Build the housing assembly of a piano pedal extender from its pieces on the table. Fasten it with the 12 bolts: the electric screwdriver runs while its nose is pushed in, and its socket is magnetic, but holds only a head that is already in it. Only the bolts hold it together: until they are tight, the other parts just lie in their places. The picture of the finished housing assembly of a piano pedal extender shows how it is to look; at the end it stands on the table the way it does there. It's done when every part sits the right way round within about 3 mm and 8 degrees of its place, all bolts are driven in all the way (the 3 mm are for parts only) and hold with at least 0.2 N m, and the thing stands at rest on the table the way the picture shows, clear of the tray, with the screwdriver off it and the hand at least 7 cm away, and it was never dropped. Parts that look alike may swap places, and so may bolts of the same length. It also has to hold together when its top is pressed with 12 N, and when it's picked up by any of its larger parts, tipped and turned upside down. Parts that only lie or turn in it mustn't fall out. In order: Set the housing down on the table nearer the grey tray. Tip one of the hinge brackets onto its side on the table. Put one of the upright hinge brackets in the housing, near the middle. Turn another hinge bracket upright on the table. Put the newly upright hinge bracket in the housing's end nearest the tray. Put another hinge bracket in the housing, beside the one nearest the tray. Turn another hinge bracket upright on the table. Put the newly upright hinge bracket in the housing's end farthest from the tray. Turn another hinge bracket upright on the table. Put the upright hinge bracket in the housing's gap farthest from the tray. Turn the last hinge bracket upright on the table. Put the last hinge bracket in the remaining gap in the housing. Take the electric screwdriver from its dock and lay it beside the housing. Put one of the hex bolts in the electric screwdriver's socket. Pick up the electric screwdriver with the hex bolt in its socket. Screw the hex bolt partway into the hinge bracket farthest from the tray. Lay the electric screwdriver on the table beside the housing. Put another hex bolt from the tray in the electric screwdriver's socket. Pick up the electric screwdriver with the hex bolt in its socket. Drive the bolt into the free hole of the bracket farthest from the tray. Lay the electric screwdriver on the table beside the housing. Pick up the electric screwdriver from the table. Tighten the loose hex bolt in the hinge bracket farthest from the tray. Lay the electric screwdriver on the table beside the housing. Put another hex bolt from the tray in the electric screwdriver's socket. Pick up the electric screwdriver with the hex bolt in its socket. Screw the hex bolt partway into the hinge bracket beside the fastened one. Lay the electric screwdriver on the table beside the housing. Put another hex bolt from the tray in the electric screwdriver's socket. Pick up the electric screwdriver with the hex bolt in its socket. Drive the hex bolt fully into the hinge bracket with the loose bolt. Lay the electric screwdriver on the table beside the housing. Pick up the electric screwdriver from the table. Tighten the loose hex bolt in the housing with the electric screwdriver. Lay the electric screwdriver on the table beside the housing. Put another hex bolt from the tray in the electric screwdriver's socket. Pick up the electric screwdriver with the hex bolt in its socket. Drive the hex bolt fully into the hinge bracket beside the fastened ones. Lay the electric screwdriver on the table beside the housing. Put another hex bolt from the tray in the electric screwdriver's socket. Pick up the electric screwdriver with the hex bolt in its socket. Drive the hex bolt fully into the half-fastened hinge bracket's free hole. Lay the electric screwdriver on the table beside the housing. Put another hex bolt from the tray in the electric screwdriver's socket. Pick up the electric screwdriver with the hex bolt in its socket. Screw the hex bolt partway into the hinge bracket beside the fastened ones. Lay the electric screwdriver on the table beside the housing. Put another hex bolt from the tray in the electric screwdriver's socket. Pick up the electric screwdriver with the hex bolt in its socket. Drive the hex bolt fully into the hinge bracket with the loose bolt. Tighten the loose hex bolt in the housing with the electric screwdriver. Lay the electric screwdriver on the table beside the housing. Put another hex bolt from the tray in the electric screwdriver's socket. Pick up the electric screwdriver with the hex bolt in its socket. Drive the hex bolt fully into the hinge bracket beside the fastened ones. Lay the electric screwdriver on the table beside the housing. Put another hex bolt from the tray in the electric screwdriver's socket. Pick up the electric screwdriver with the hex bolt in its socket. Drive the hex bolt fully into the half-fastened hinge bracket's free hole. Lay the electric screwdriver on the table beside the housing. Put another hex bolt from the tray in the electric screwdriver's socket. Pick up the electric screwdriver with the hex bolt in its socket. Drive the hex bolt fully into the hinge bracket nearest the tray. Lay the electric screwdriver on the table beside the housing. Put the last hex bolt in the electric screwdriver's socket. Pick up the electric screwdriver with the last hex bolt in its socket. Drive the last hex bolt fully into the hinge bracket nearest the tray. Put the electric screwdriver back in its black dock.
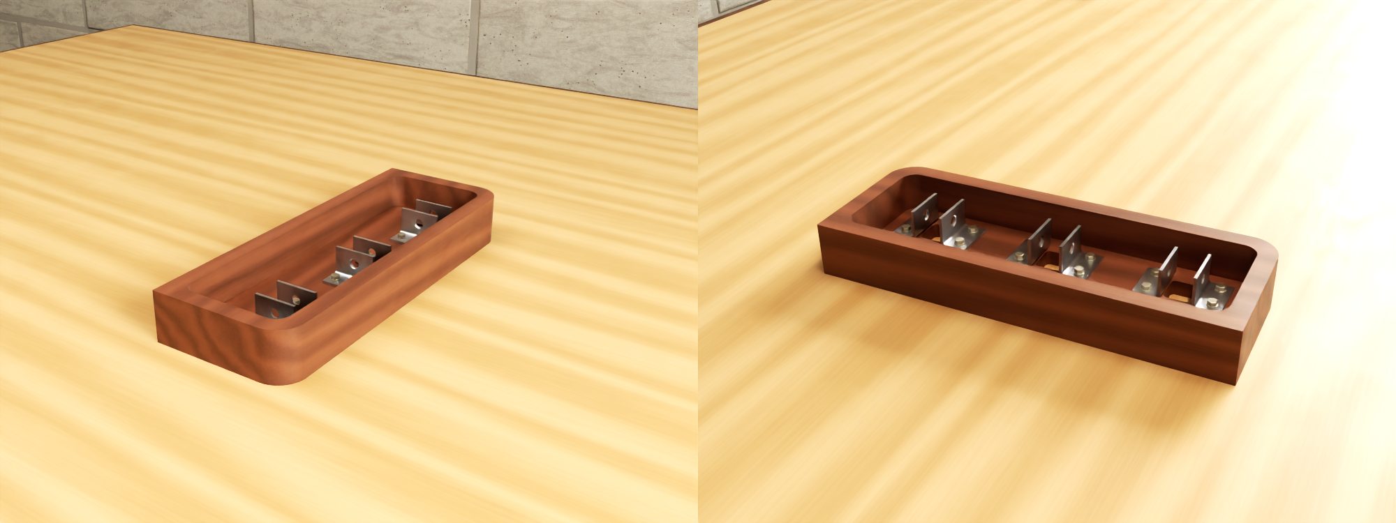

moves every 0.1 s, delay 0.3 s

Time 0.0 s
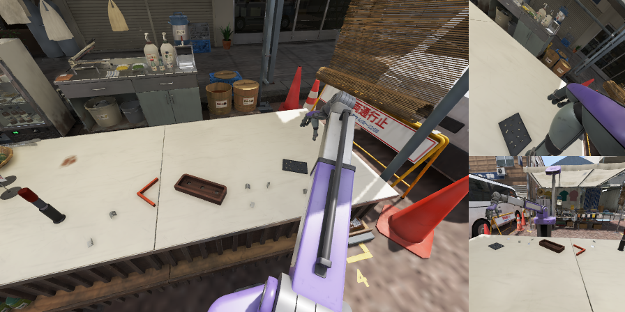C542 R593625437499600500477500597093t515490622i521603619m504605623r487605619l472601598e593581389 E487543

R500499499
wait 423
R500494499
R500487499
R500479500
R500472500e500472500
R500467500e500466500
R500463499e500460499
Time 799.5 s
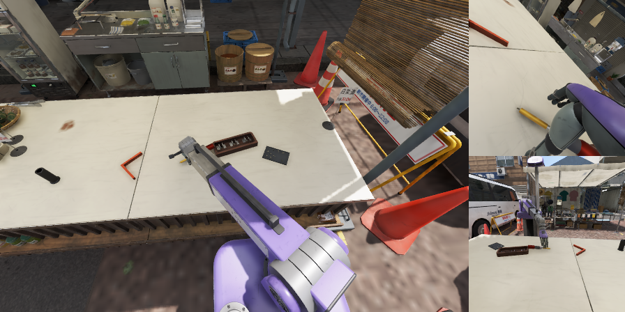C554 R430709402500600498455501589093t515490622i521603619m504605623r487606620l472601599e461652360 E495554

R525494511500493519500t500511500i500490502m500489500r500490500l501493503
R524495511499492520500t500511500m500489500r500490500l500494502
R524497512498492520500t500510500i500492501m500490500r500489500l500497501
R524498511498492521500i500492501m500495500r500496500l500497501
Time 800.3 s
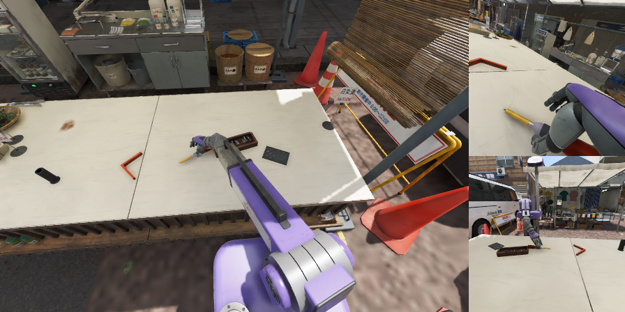C554 R443706409460591494444481580057t515512622i521584623m504584623r487585620l472586605e489658369 E495554

R508500503499498505500t502524494i499487499m500491499
Rt499487502i500510500m500504501
Ri501516501
hold
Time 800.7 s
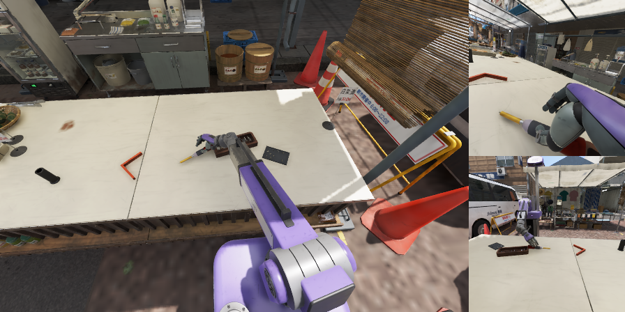C554 R449706413445583489443473577025t516532618i521568622m504576621r487583620l472584606e502665376 E495554

hold
hold
hold
Rt500499500
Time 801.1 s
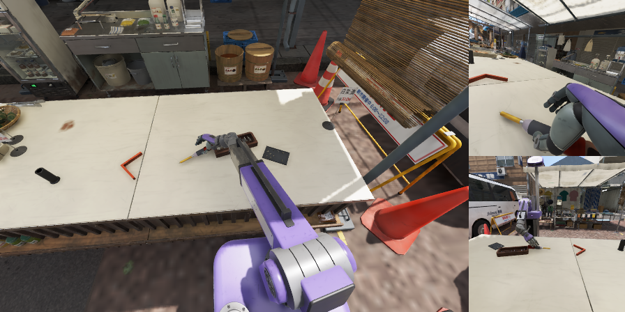C554 R450706413445583488442472577052t515515622i521582623m504582623r487583620l472584606e502665377 E495554

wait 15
R501501499
R504508499
R504514500500500499500
R503518502
R499519503
R498517503
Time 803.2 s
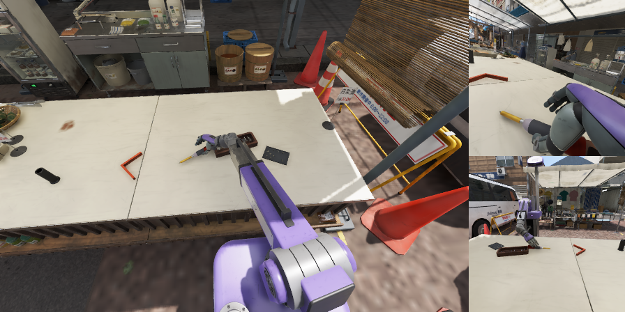C554 R450707413445583488442472577054t515513622i521582623m504582623r487583620l472584606e502666376 E495554

R498513503
R499509502
R500506501t500502500i500496500m500497500r500498500l500497501
Rt500504500i500494500m500495500r500496500l500495501
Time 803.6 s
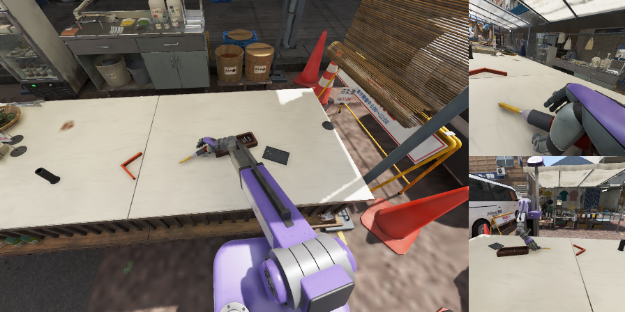C554 R450714414446583488442473577054t515513622i521582623m504582623r487583620l472584606e502672378 E495554

Rr500495500
Rt500503500m500496500r500495500
Rm500498500
Rt500502500
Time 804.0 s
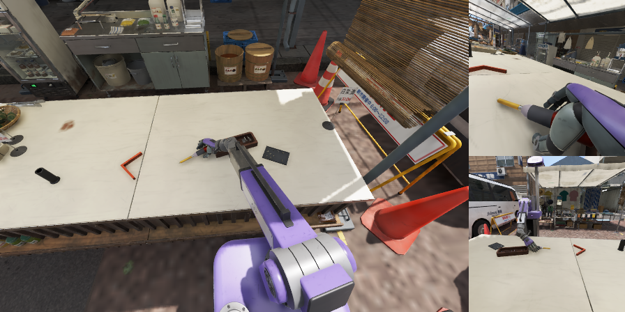C554 R449717414446583488442473577050t515515622i521579623m504580623r487582620l472581607e501675379 E495554

Rt500499500
Rt500504500i500496500m500498500
Rt501509499i500493500m500496500r500494500l500494501
Rt501514497i499491499m500495499
Rt501513497i499492499m500494499
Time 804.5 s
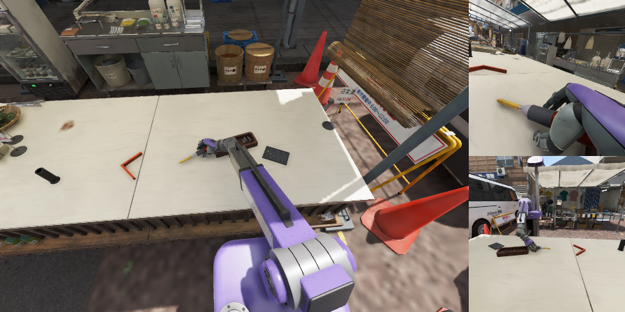C554 R449717414446583488442473577044t515518622i521576623m504576623r487577620l472579607e501675379 E495554

Rt500510497i500493499m500494499
Rt500507498r500494500l500494500
Rt500507499i500495500m500496500r500493500l500494500
Rt501507498i500494499m500497500l500494500
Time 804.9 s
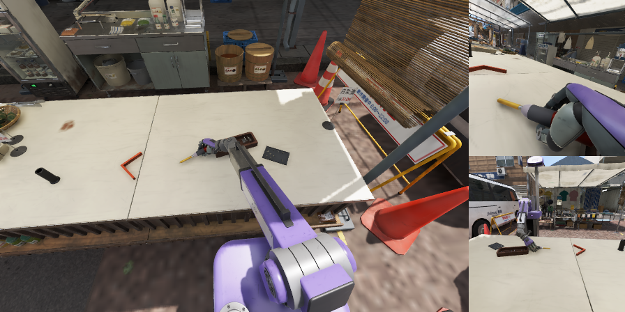C554 R449717414446583488442473577024t516530620i520567622m504570622r487571620l472573608e501675379 E495554

Rt501508498m500497500r500496500l500496500
Rt501509498i500493499m500497500r500497500l501496500
Ri500493499
Rt501510498i500492499m500498500r500498500
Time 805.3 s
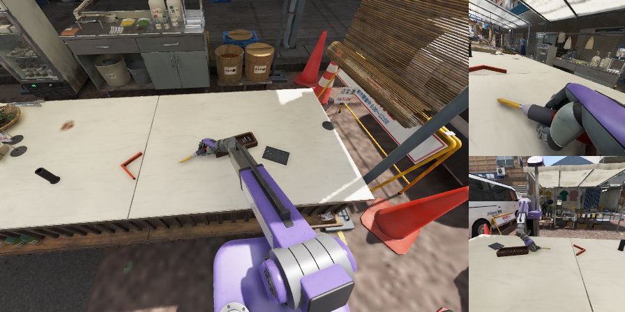C554 R449717414446583488442473577020t516531620i521566622m504565622r487564620l472566608e501675379 E495554

Rt501510497i500491498m500498499r500497500l500498500
Rt501511497i500490498m500497500l500498500
Rl500498500
Rr500499500
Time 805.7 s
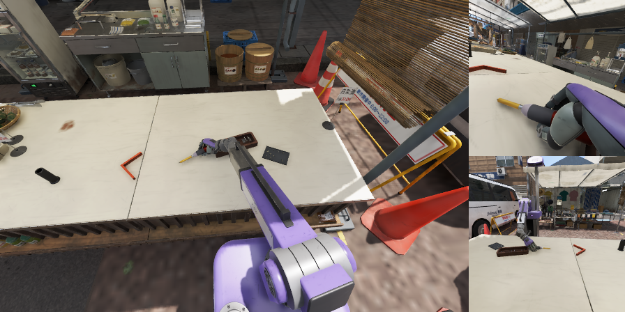C554 R449717414446583488442473577018t516531621i521566623m504562622r487562620l473563608e502675379 E495554

Rt501512496i499490498m500499500r500498500l500498500
Ri499489498m500499500
Rm500498500
Rr500499500l500499500
Rt502513496i500488498r500499500l500498500
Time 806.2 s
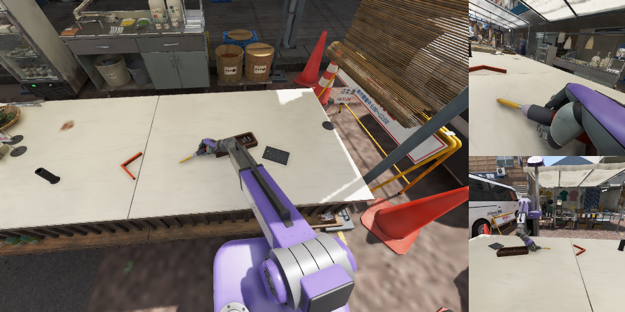C554 R449717414446583488442473577016t515532621i521565623m504560622r487559620l473561608e501675379 E495554

hold
Rl500499500
Ri499490498
hold
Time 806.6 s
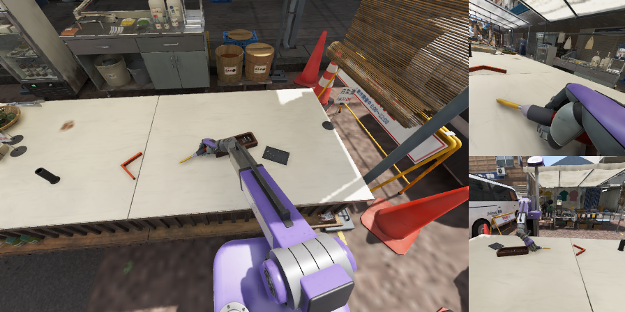C554 R449717414446583488442473577015t515531621i521564623m504558622r487557620l473559608e501675379 E495554

hold
hold
hold
hold
R501497499
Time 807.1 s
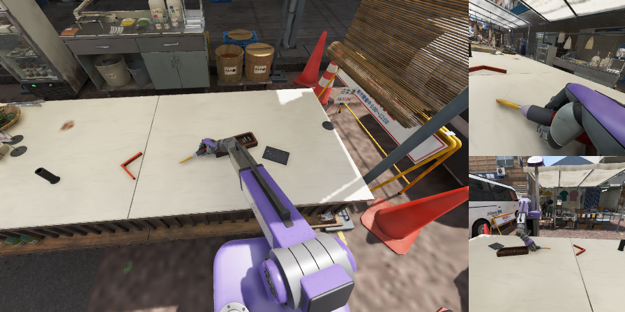C554 R449717414446583488442473577015t515531621i521564623m504558622r487557620l473558608e501675379 E495554

R500488500
R500475502500499499500
R504462506502497496500t504515495
R510455511504495492500
R516454516507493488500
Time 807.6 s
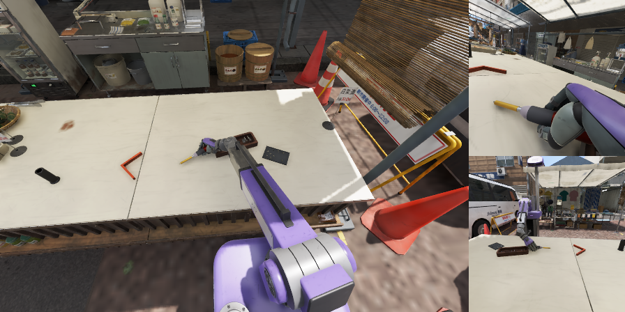C554 R449715415446583488442473577015t513531621i521563623m504558622r487557620l473558608e501674379 E495554

R520456518508492485500t505515495
R521461518510492484500
R518466517510491484500
R515470515511491484500
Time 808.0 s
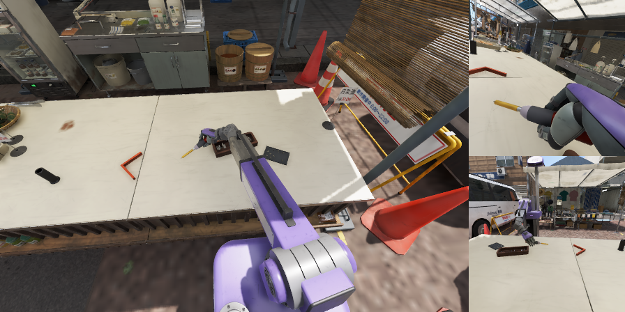C554 R453700419457590490434476571015t513531621i521563623m504558622r487557620l473558608e502658382 E495554

R513473512511491485500
R512475510511491485500
R511476509512491485500
R510477508512491486500
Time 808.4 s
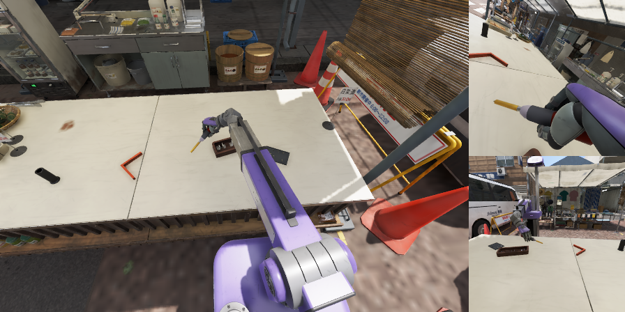C554 R460688426477597499422482560015t514531621i521563623m504558622r487557620l473558608e502642388 E495554

R509479505513491486500
R508482504513491487500
R508483503514491487500
R508485501514491488500
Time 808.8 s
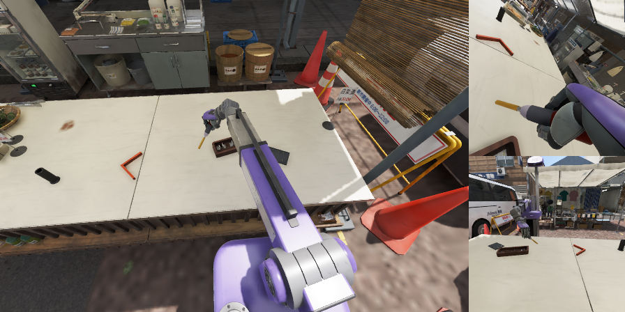C554 R465680430495599513413490548015t515531621i521563623m504558622r487557620l473558608e500632389 E495554

R509488498514491488500t503515495
R511490497514491488500
R513491497515491488500
R516493497515491489500
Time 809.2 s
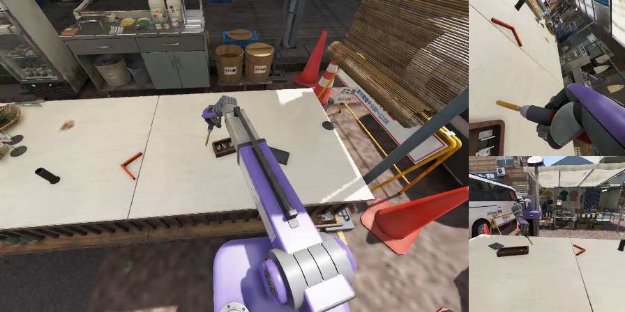C554 R468675432509595531407497536014t515531621i521563623m504558622r487557620l473558608e498626386 E495554

R519496496515491490500
R523501498515492491500
R523505500513493492500
R518509501509495494500
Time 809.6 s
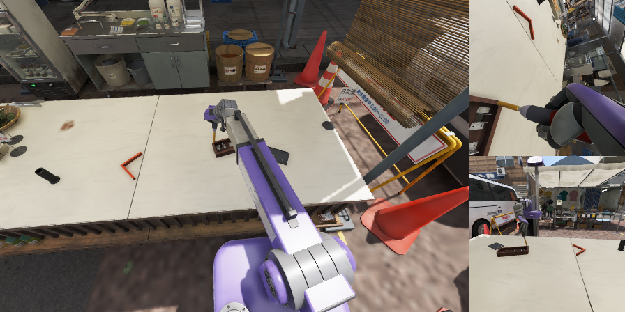C554 R473672432518585550403506525014t515531621i521563623m504558622r487557620l473558608e499625380 E495554

R512510500506497497500
R507507500
Rt502514495i499490497m500498499r500498500l500499500
hold
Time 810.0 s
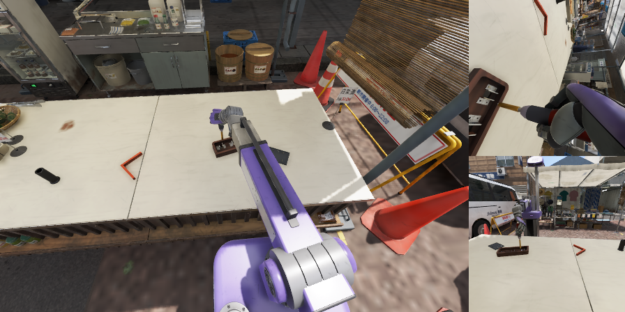C554 R480675433520574564402512518013t515533621i521563623m504558622r487557620l473558608e504629374 E495554

hold
Rm500499500l500499500
Rt501512496i500490498
hold
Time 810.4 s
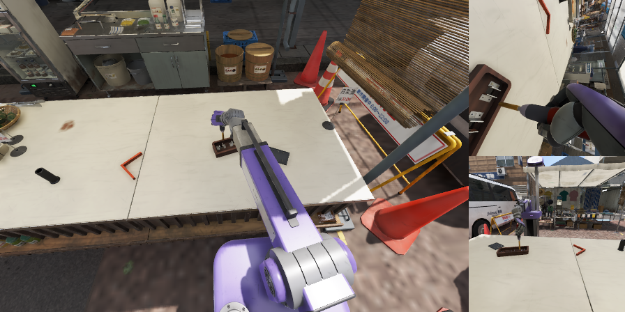C554 R481676433520573565402511518009t516535621i521562622m504556621r487555620l472557608e506631374 E495554

Rl500499500
Ri499488497
Rt501513495i499489497
hold
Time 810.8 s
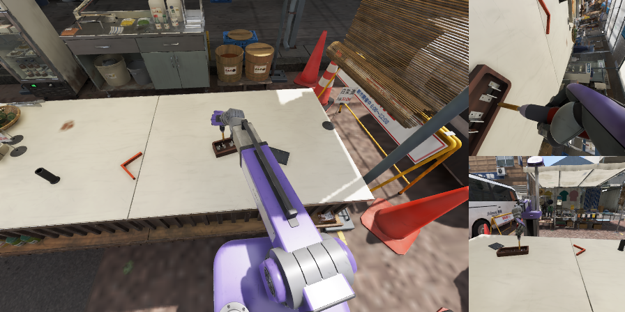C554 R481676433520573565402511518010t516534621i521563623m504555621r487555620l472556607e505631374 E495554

hold
hold
hold
hold
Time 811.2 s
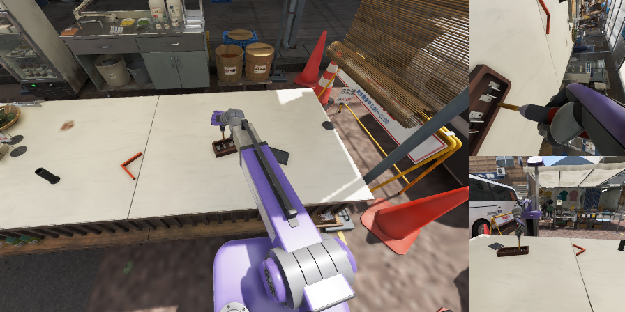C554 R481676433520573565402511518009t515535621i521562623m504555621r487555620l472556607e505631374 E495554

hold
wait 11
Rt501513495
Ri500490498
hold
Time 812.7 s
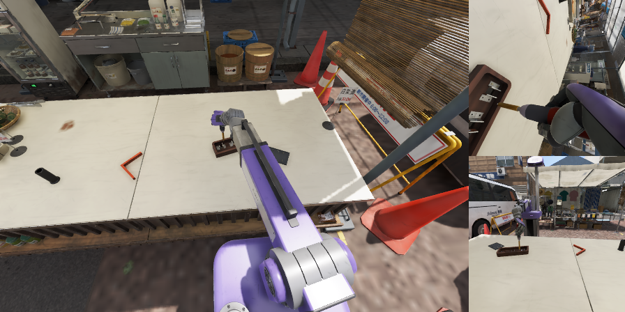C554 R481676433520573565402511518009t515535621i521562623m504555621r487555620l472555607e505631374 E495554

hold
hold
hold
hold
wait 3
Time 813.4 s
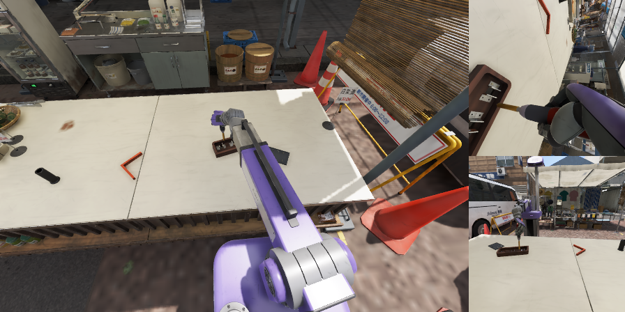C554 R481676433520573565402511518009t515535621i522562623m504555621r487555620l472555607e505631374 E495554

hold
hold
hold
hold
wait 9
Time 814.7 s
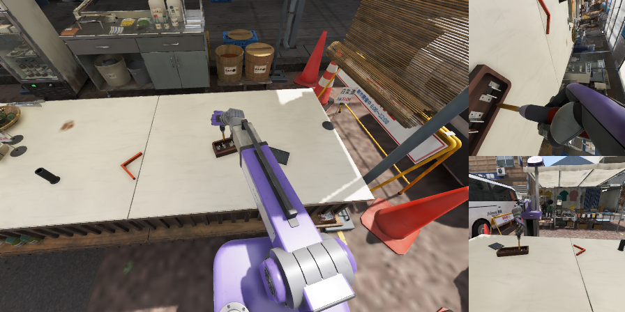C554 R481676433520573565402511518009t515535621i522562623m504555621r487555620l472555607e505631374 E495554

hold
hold
Rt502513495
hold
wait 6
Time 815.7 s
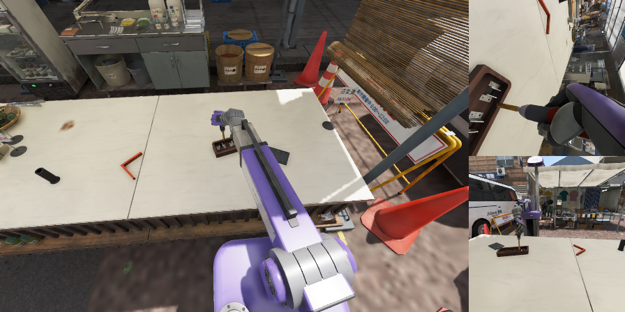C554 R481676433520573565402511518009t515535621i522562623m504555621r487555620l472555607e505631374 E495554

hold
hold
hold
hold
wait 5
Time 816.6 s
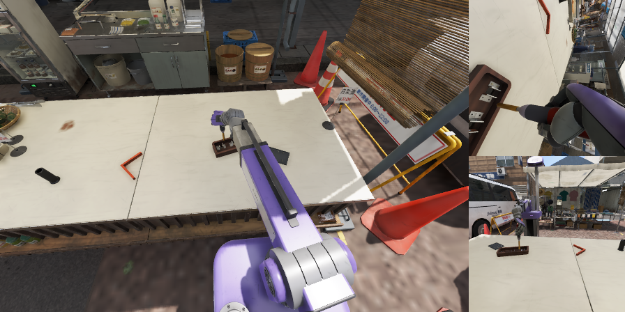C554 R481676433520573565402511518009t515535621i522562623m504555621r487555620l472555607e505631374 E495554

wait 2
R501499499498500500500t501512496i499489497
R502500501496500501500
R502501502493500502500
R503502503492500503500
R502504502493500502500
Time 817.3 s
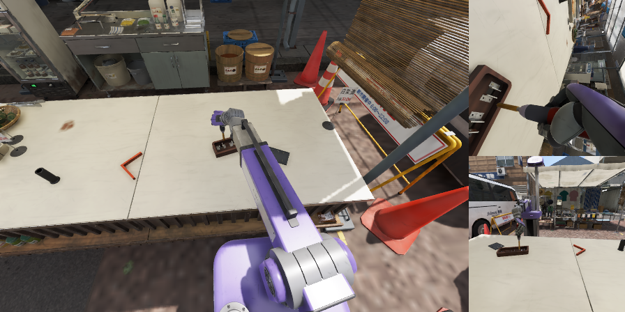C554 R481677433520574564402512517009t515535621i522562623m504555621r487555620l472555607e505631374 E495554

R502508501496500501500
R501510500
R501509499
R501505499
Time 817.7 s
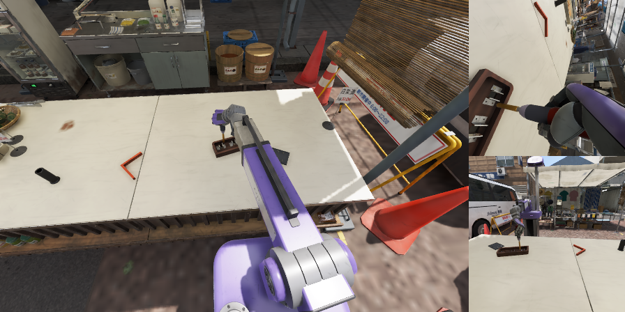C554 R482679434518580557402511516009t515535621i522562623m504555621r487555620l472555607e507631379 E495554

R501503499
R501501499
hold
hold
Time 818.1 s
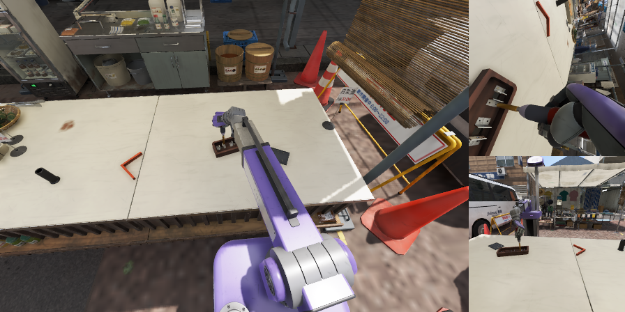C554 R482682434518580557402511516009t515535621i522562623m504555621r487555620l472555607e507634379 E495554

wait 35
R501499499
R500500500
hold
hold
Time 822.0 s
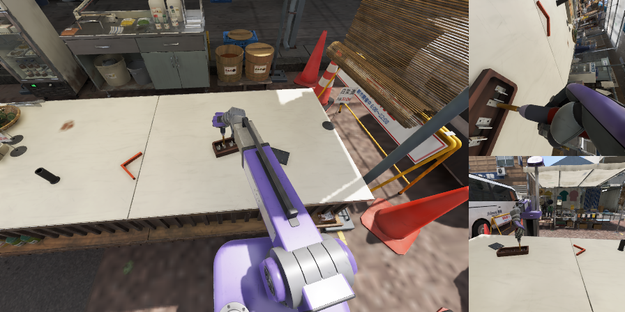C554 R482683434518580557402511516009t515535621i522562623m504555621r487555620l472555607e507634379 E495554

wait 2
R501499499
hold
R501499499
R501499499
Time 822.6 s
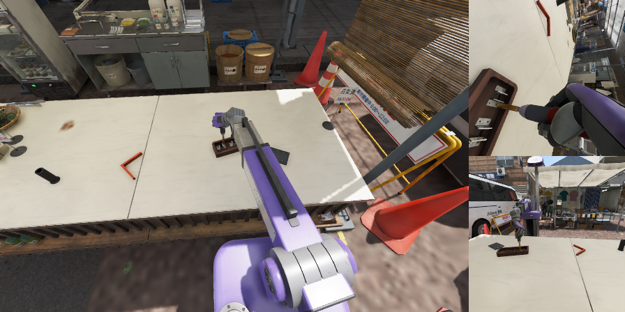C554 R482683435518580557402511516009t515535621i522562623m504555621r487555620l472555607e506635380 E495554

hold
hold
hold
hold
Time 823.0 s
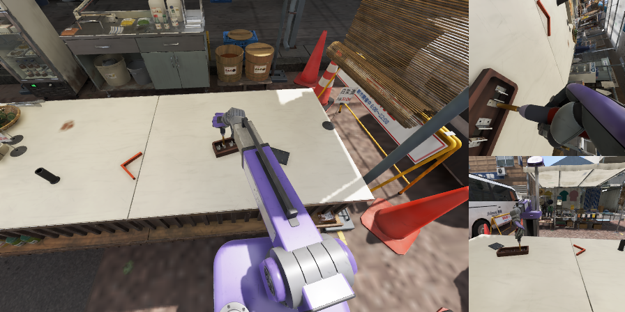C554 R482684435518580557402511516009t515535621i522562623m504555621r487555620l472555607e506635380 E495554

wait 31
R501499499
hold
hold
hold
R501499498
hold
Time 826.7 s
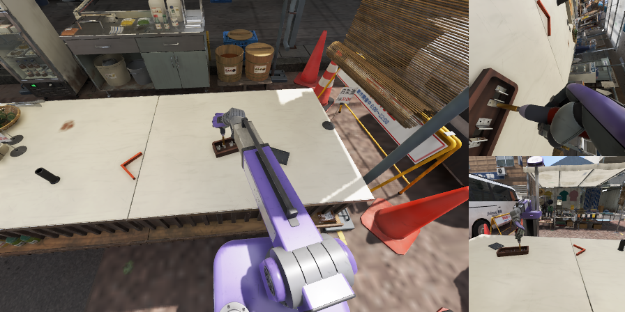C554 R482684435518580557402511516009t515535621i522562623m504555621r487555620l472555607e506636380 E495554

R501499499
hold
R501499499
hold
R501499499
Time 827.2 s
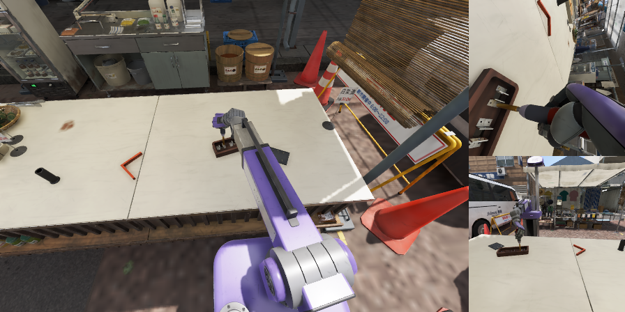C554 R482685435518580557402511516009t515535621i522562623m504555621r487555620l472555607e506636380 E495554

R501499499
hold
hold
hold
hold
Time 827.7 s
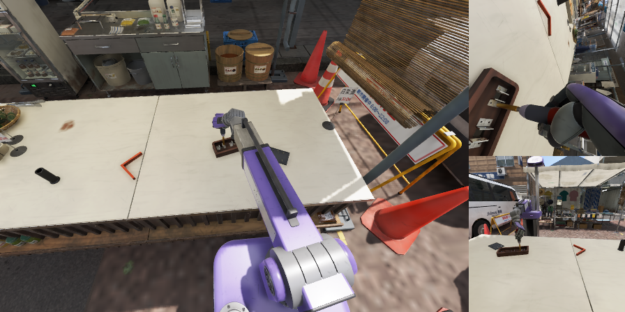C554 R482685434518580557402511516009t515535621i522562623m504555621r487555620l472555607e506636380 E495554

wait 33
R501498499
R500497499
R500497500
hold
hold
hold
hold
R501499499
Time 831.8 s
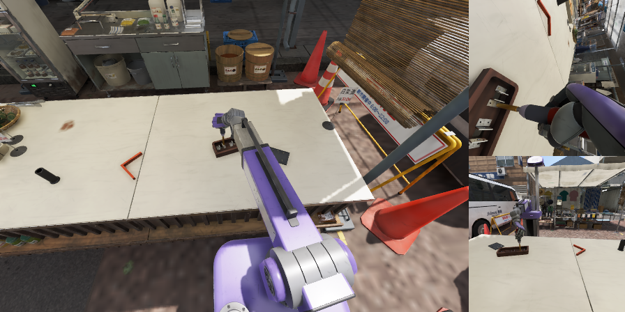C554 R481685435518580557402511516009t515535621i522561623m504555621r487555620l472555607e506636380 E495554

hold
R501499499
R501499499
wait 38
R501497499
hold
hold
hold
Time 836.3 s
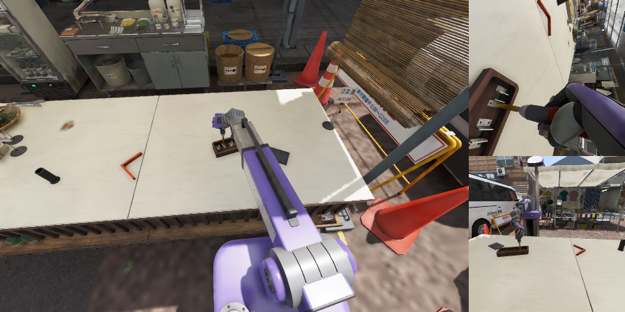C554 R481685435518580557402511516009t514535621i522561622m504555621r487555620l472555607e506636380 E495554

hold
hold
hold
R501499499
hold
hold
R501499499
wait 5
